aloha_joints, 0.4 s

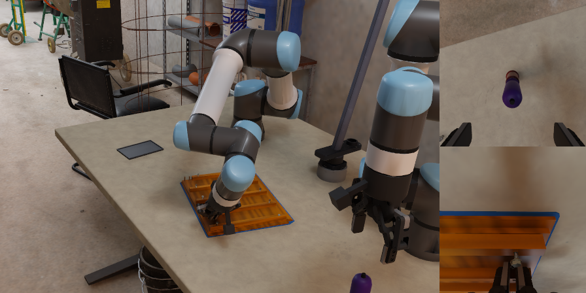R joints 41 49 65 83 110 151, 517 41 797, -15 -58 -80, 97 -25 0, 6. L joints -33 0 98 98 90 -49, 542 577 1054, 0 0 -100, -27 -96 0, 84. Camera 1157 989 1547, -51 -75 -43, -83 55 4
[-0.584, -0.001, 1.710, 1.709, 1.569, -0.860, 0.99, 0.711, 0.860, 1.132, 1.442, 1.921, 2.638, 0.07]

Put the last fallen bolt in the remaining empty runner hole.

[-0.583, -0.001, 1.710, 1.708, 1.570, -0.860, 0.99, 0.711, 0.857, 1.131, 1.439, 1.920, 2.637, 0.08]
